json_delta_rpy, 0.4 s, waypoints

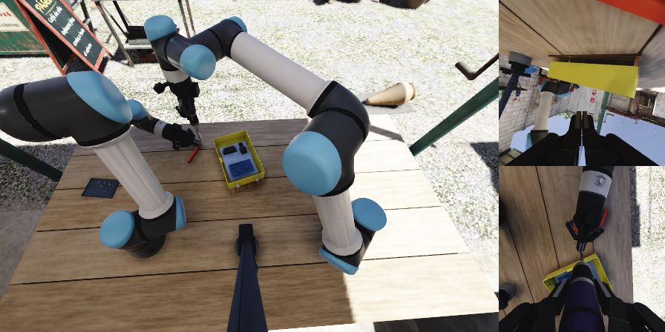R 456 186 332, 0 0 -100, 99 -16 0, 45. L 459 214 132, -36 -91 -23, 92 -30 -24, 1. Camera -94 -4 847, 50 -3 -87, -6 -100 0

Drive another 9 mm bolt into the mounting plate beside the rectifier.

{"right": {"position": {"x": 0.0, "y": -0.1, "z": 1.3}, "grip": 0.41}, "left": {"position": {"x": 1.8, "y": -3.8, "z": 1.0}, "rotation": {"roll": -0.2, "pitch": 0.0, "yaw": 0.4}, "grip": 0.00}}
